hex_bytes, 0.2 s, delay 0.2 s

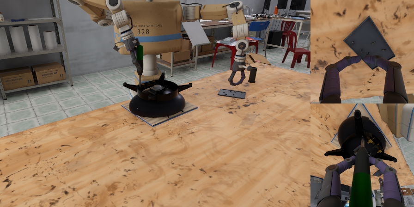R -74 334 1109, 35 93 -7, 14 2 99, 26, tips 0 -21 145, 0 21 146. L 466 495 1265, 0 100 0, -88 0 -48, 6, tips 0 12 130, 0 -11 131. Base. Camera 542, 0 43 90, 100 0 0

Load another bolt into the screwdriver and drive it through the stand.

7F47FF807800800800E8E800800800800800800800800800800800800F4D800800800800800800800800800
